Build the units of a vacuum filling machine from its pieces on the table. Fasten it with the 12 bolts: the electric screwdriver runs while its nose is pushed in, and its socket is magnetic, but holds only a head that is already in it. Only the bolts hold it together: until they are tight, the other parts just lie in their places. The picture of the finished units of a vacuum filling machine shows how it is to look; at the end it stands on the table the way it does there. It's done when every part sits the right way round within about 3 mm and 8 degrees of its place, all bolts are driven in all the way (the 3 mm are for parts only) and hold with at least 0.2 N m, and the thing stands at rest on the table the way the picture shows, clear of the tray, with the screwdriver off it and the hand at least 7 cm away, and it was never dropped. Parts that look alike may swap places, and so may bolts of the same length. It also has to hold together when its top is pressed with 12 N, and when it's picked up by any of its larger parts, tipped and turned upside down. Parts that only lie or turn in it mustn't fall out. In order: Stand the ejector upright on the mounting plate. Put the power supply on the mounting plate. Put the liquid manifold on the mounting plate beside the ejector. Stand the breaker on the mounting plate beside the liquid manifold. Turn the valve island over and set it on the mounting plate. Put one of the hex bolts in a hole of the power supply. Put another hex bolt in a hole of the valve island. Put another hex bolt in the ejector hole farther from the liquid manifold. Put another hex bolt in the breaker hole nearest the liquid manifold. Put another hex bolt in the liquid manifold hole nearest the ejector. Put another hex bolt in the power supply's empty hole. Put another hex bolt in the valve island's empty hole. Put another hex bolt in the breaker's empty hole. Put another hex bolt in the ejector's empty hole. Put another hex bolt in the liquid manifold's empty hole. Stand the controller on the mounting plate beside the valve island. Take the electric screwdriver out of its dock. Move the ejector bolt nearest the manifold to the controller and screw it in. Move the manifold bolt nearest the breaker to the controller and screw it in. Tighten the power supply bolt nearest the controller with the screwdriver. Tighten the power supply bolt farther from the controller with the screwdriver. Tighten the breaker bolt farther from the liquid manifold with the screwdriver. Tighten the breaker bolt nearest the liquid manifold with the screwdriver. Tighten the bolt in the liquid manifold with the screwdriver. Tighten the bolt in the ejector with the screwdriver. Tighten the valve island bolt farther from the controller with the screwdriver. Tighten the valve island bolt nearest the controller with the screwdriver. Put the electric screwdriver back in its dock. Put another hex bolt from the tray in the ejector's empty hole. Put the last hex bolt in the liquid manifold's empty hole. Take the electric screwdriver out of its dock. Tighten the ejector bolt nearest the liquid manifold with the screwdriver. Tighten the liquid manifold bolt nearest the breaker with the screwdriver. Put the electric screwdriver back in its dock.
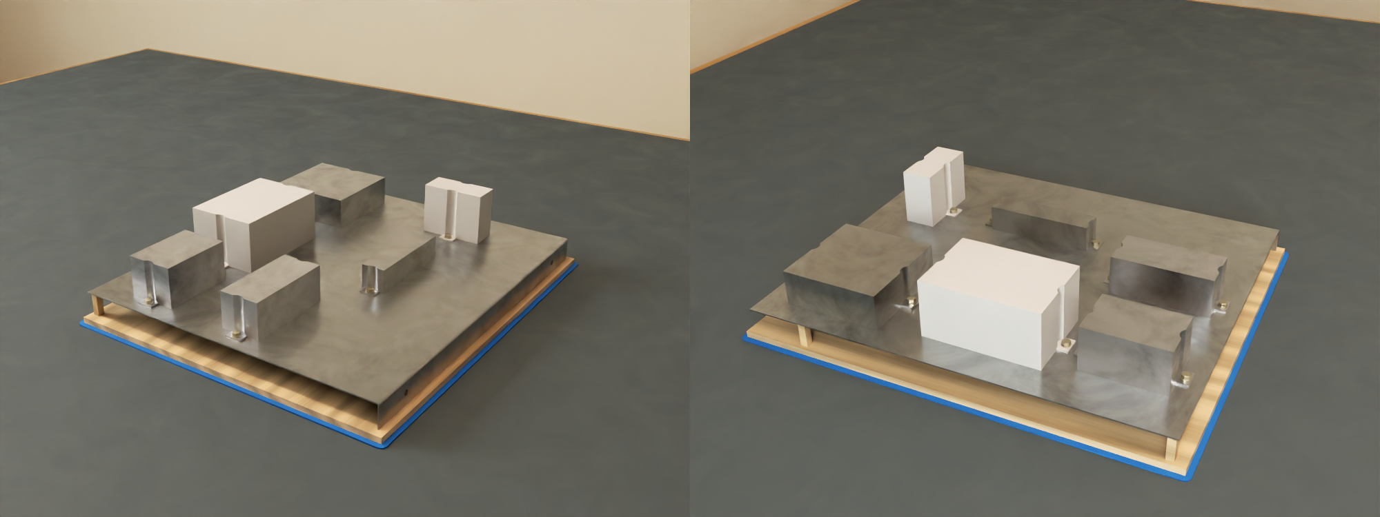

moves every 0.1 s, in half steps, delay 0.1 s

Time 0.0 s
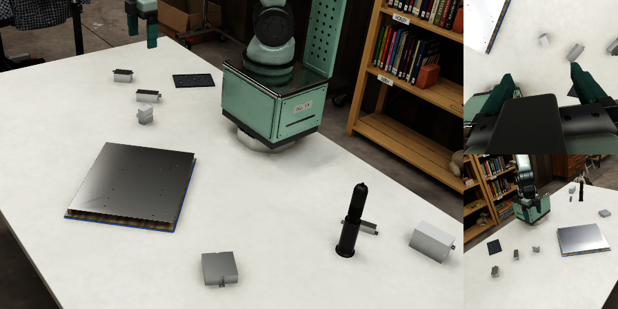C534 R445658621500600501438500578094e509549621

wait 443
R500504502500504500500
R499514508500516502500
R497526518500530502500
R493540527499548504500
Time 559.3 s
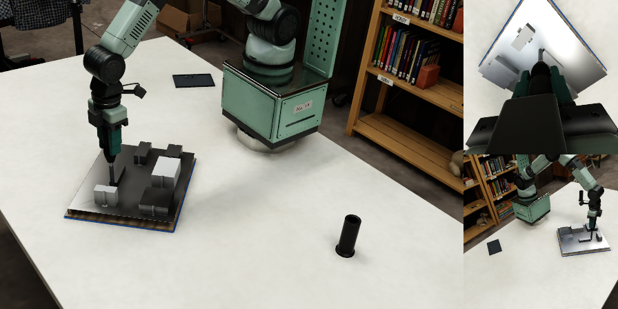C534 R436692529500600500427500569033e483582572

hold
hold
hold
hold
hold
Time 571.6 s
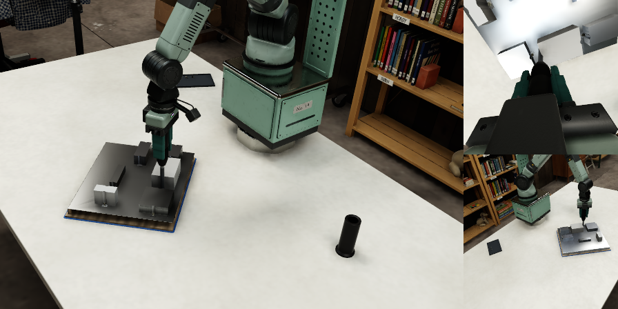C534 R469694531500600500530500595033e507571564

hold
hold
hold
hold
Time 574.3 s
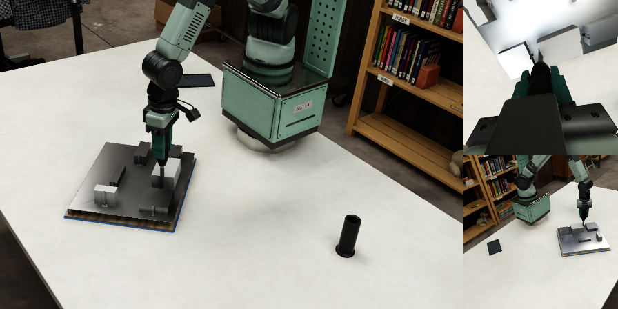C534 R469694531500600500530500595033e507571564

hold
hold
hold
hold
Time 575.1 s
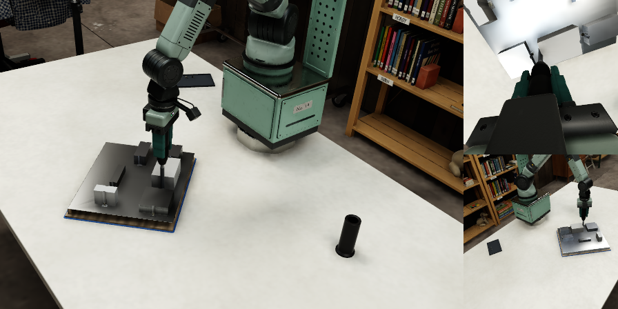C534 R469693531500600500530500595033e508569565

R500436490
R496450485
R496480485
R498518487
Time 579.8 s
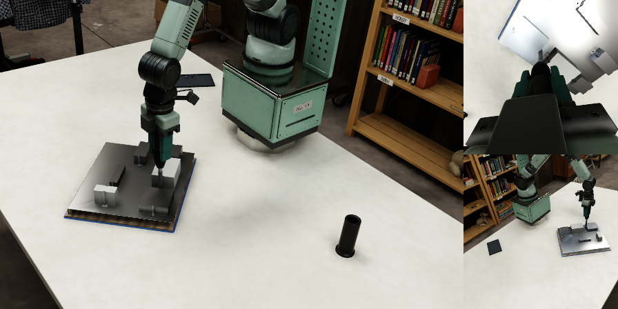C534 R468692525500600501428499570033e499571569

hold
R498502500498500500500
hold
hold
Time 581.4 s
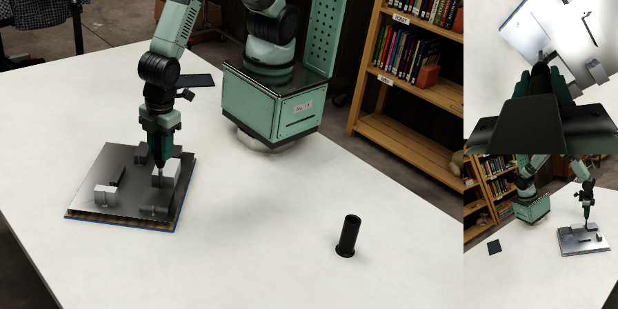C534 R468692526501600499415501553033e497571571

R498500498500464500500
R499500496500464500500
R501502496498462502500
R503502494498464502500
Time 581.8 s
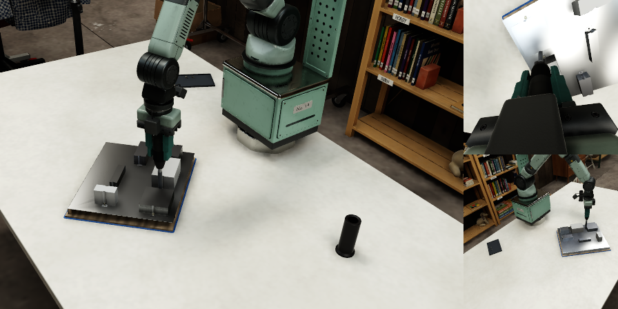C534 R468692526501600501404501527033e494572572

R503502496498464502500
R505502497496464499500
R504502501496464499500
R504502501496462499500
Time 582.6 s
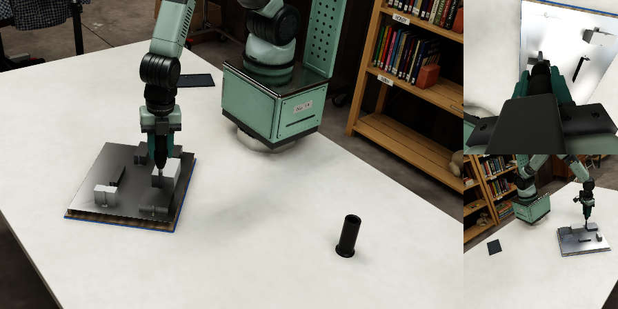C534 R468692526500600500404500472033e490572576

R500502498500482500500
R501500496
hold
R500502498
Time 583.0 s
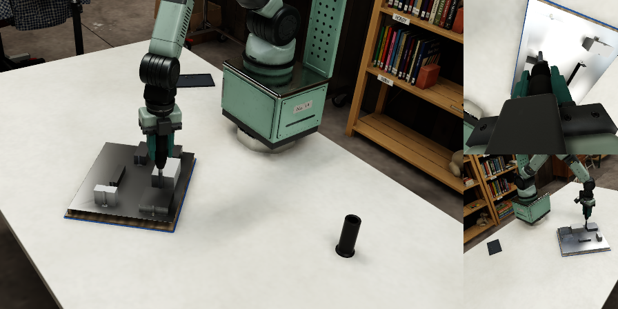C534 R468692526500600500406500465033e489573576

hold
hold
hold
hold
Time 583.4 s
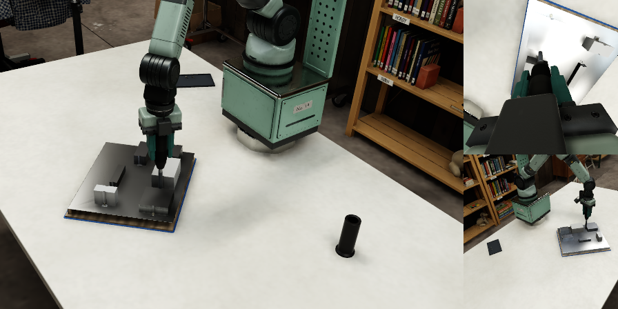C534 R468692526500600501406500465033e489573576

hold
hold
hold
hold
R500506498
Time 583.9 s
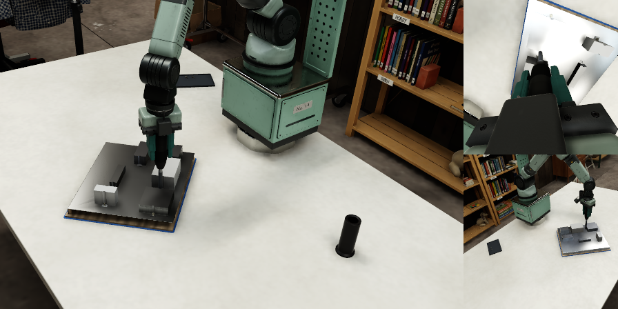C534 R468692526500600501406500465033e489573576

hold
R500506500
R500506500
hold
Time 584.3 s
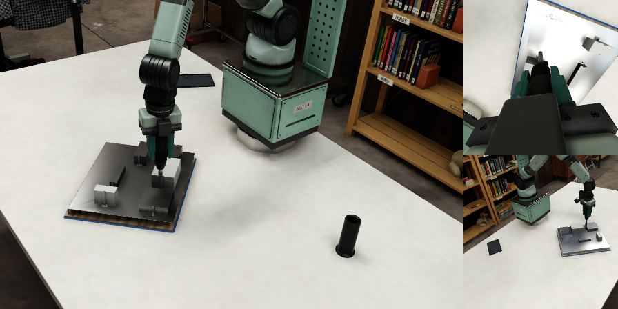C534 R468693526500600500406500465033e489573575

R500506498
R500508498
hold
hold
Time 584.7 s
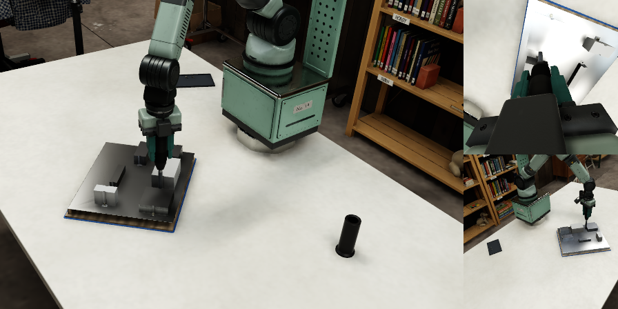C534 R468693526500600501406500465033e489573575

hold
R500508500
hold
hold
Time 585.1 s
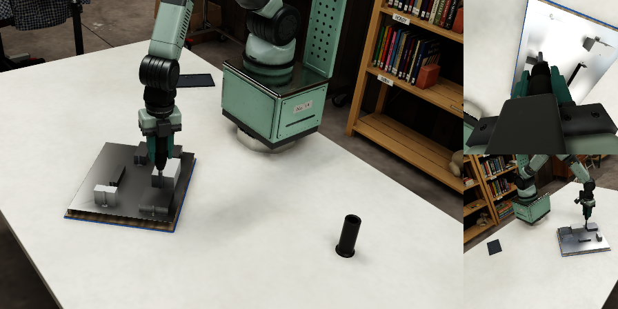C534 R468693526500600500406500465033e489573575

hold
R500508498
hold
hold
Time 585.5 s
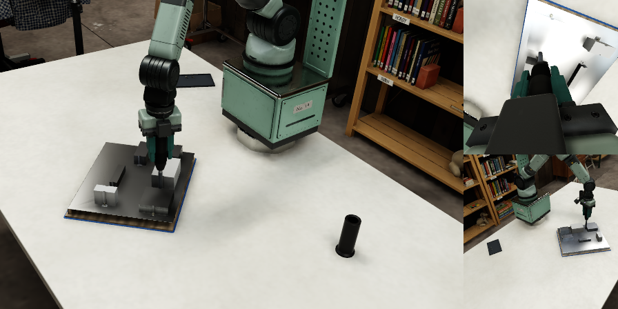C534 R468694526500600501406500465033e489573575

hold
hold
R500508498
hold
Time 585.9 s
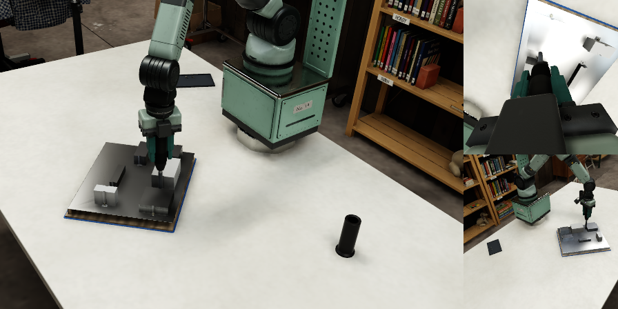C534 R468694526500600501406500465033e489574575

hold
R500508500
hold
hold
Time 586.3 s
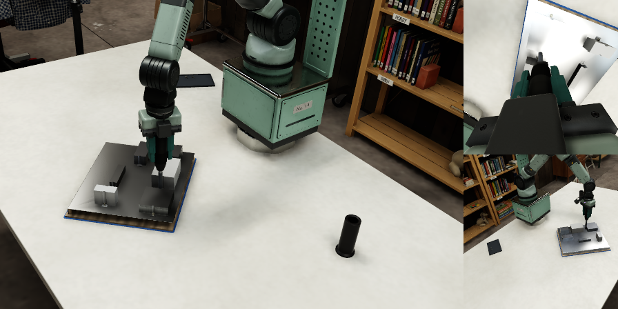C534 R468694526500600501406500465033e489574575

hold
R500508498
hold
hold
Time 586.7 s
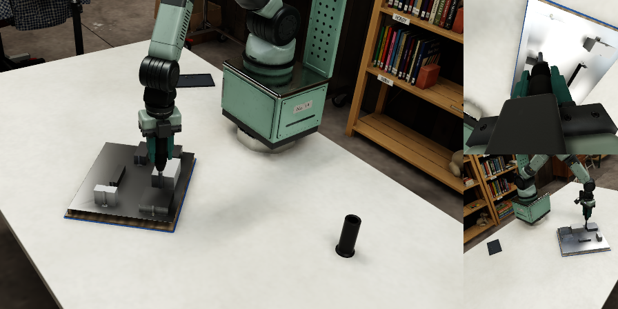C534 R468694526500600501406500465033e489574575

hold
hold
R500508498
hold
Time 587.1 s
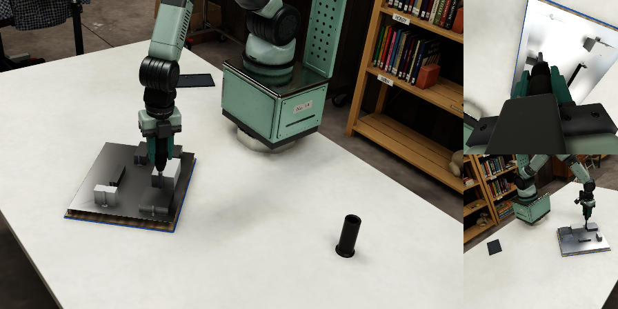C534 R468694526500600501407500464033e489574575

hold
hold
hold
hold
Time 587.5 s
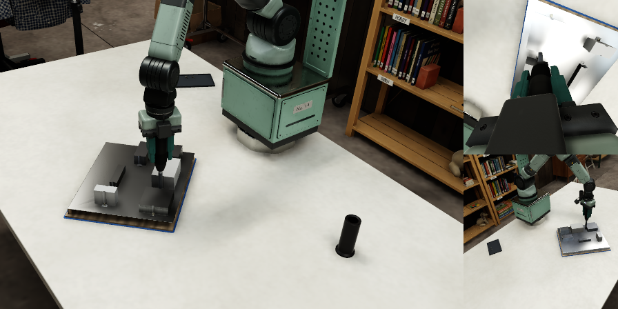C534 R468694526500600501406500465033e489574575

hold
hold
hold
hold
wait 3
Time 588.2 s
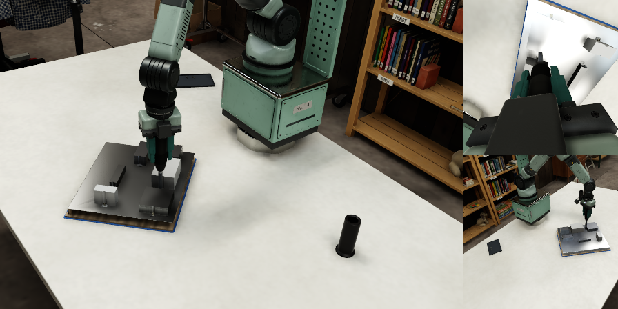C534 R468694526500600501406500465033e489574575

R500500500
R502488500
R502470502
R501450504
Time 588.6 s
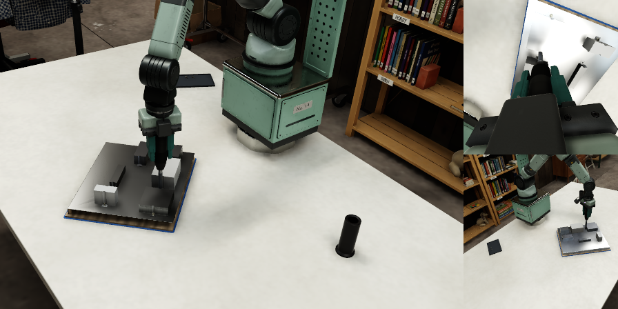C534 R468692526500600500406500465033e490572576

R500448502498512498500
R499458494498532498500
R498474486500548500500
R498488477502558500500
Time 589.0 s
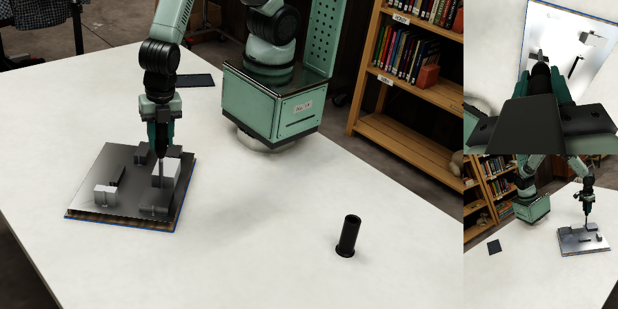C534 R468683525500600499402500480033e494567579

R498496475502566498500
R496498475500568500500
R496498477500564500500
R498498477500564500500
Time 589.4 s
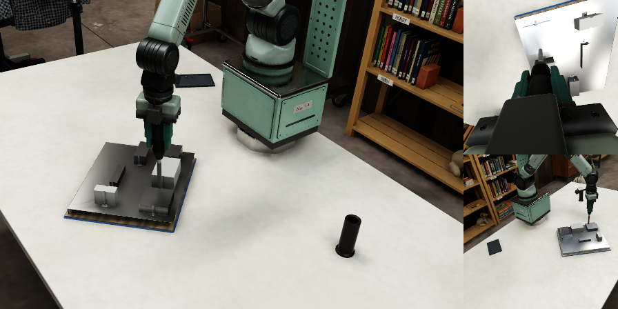C534 R468682520500600499404500528033e497569573

R498496477500566500500
R496496475500566500500
R496498475500564500500
R498500477500566500500
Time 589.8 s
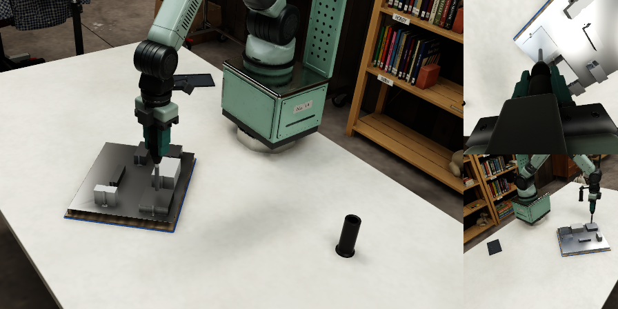C534 R467682515500600499429501570033e501571568

R498498477500566500500
R496496477500564500500
R496498477500566498500
R498498477500566498500
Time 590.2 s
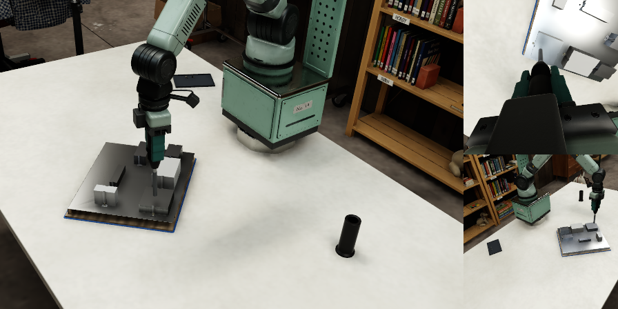C534 R466682510500600500472500596033e504574562

R498498477500564500500
R496500477500564500500
R495510481500552500500
R498528489500534500500
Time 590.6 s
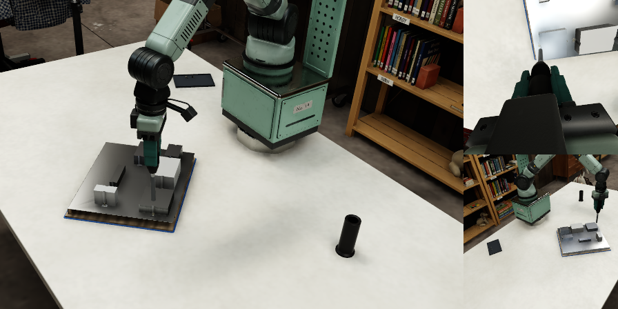C534 R465682505500600499519501598033e507577557

R499536496500518500500
R500534498
R500522498
hold
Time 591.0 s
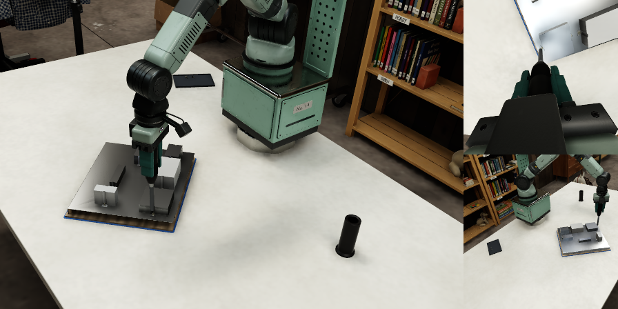C534 R465689504500600499531500595033e506581554

hold
R500498500
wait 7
R500498502
R501500506
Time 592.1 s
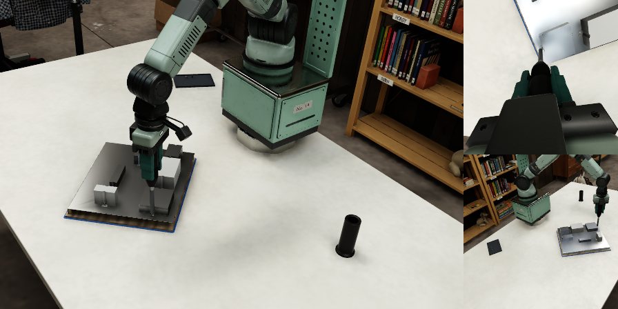C534 R465690504500600499530500595033e506581554

R503504509
R503506505
R502504502
hold
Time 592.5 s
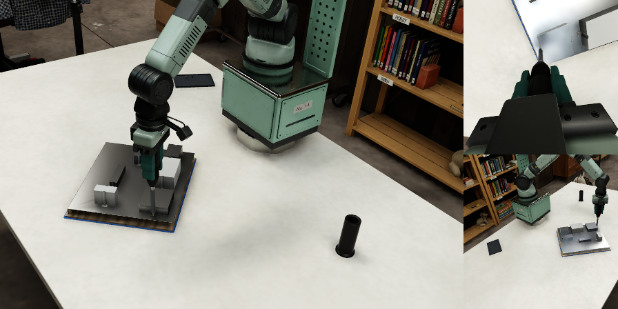C534 R466691505500600499530501595033e506581554

hold
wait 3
R500500500
R500502500
R498502500500486500500
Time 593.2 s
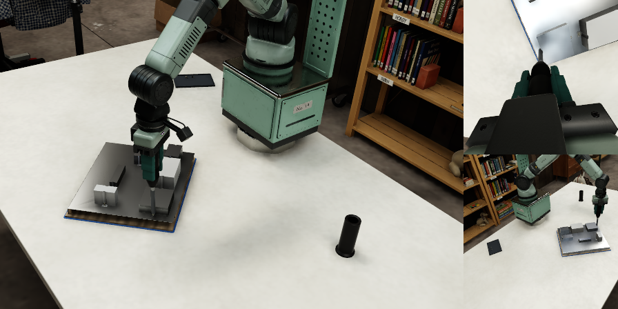C534 R466691505500600499530500595033e506581554

R496502499500470500500
R498502500500464500500
R500504498500464500500
R502504498500464502500
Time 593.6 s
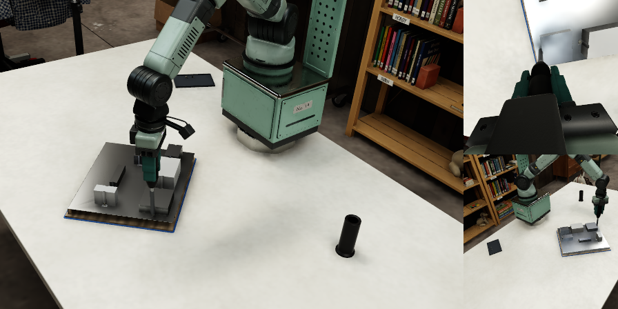C534 R465692505501600500506500600033e504581555

R504502499500464502500
R504500501498464500500
R504502501498464498500
R502502502500464500500
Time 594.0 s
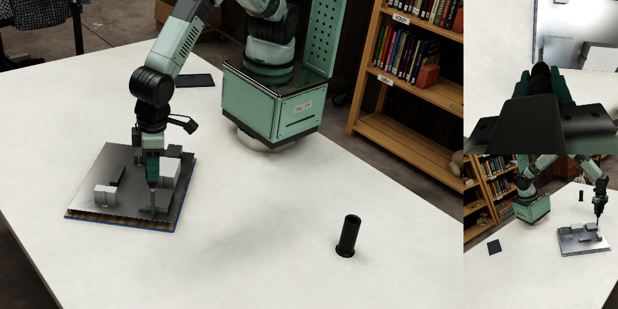C534 R466692505500600499478501598033e502581557

R501502504500464500500
R499502504500462500500
R499502504502464500500
R498502502502464500500
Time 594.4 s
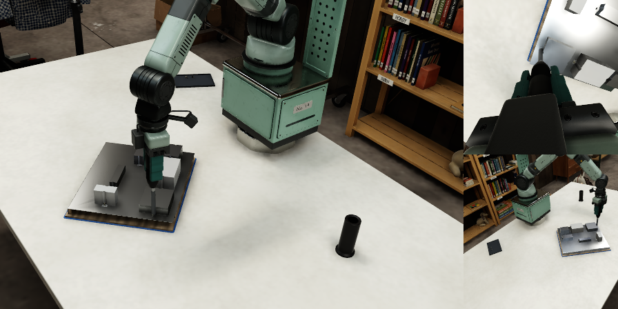C534 R466692505500600499452501588033e500580558

R496502501500464500500
R496502499500464500500
R496500497500466500500
R500500498500478500500
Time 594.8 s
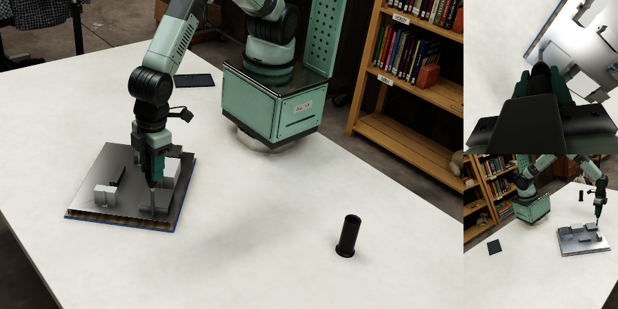C534 R465692505500600500430500572033e497581560

R502500498500492500500
hold
R502500498
hold
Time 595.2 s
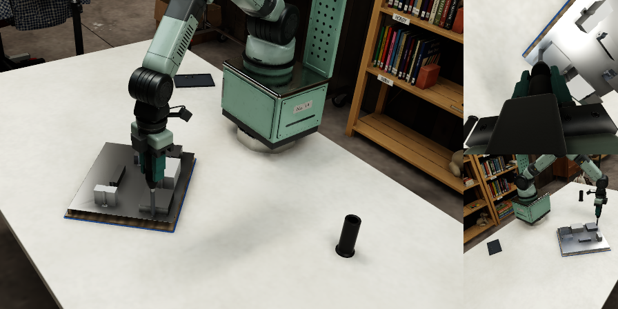C534 R466692505500600500428500569033e497581560

R500502498
hold
hold
hold
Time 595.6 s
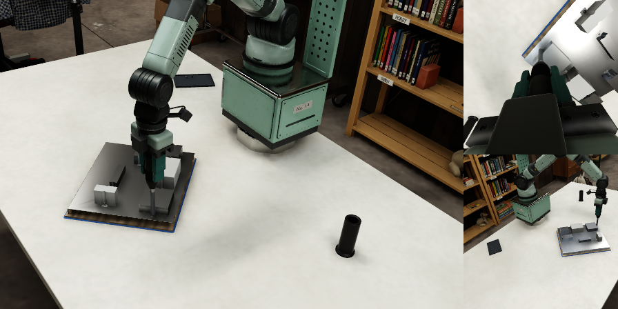C534 R466692505500600500428500569033e497581559

hold
hold
hold
hold
hold
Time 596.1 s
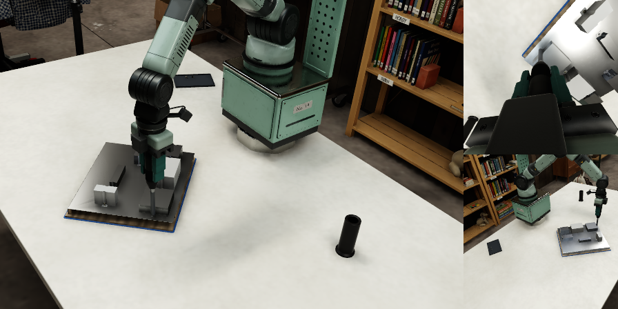C534 R466692505500600500428500569033e497581559

R502506500
hold
R500506500
R500508498
hold
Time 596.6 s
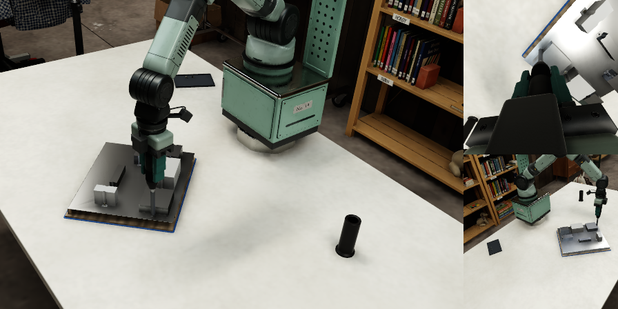C534 R466693505500600500428500569033e497582559

hold
R502508500
hold
hold
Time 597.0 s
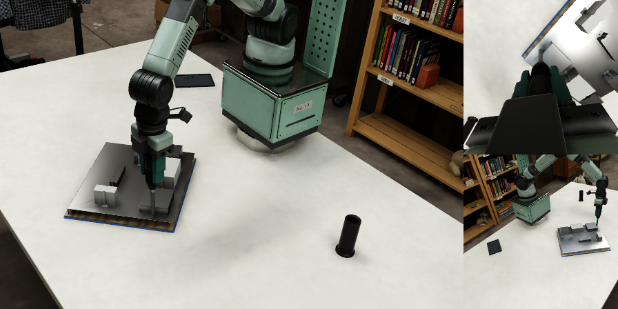C534 R466693505500600500428500569033e497582559

hold
R500508500
hold
hold
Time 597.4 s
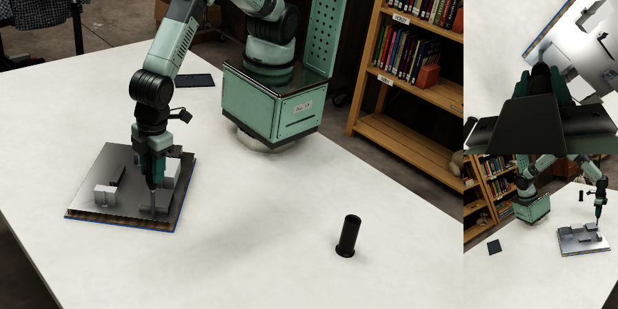C534 R466693505500600500428500569033e497582559

R502508498
hold
hold
R500508500
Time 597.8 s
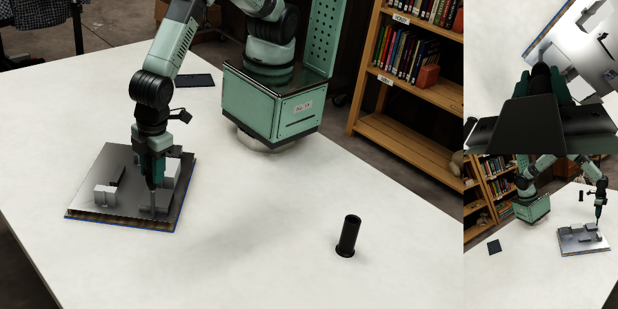C534 R466693505500600501428499569033e497582559

hold
hold
R502508500
hold
